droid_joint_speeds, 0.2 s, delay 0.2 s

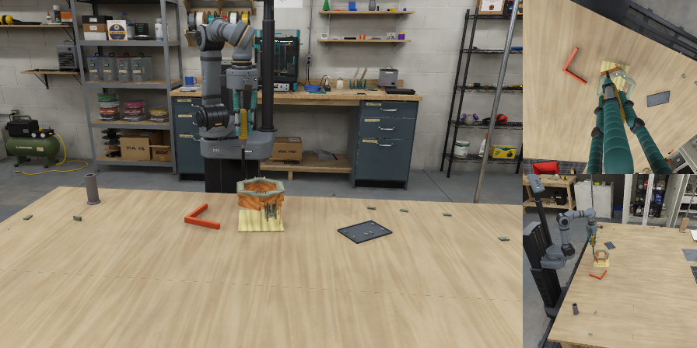R joints 8 -44 -6 103 -31 100 123, 410 121 299, 0 0 -100, -89 46 0, 31. Torso joints 681. Base. Camera 1678 296 595, -94 -8 -33, -9 100 0

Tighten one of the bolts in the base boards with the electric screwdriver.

[0.07, 0.10, 0.17, -0.14, 0.01, -0.03, -0.15, 0.84, 0.000, 0.000, 0.000, 0.00]
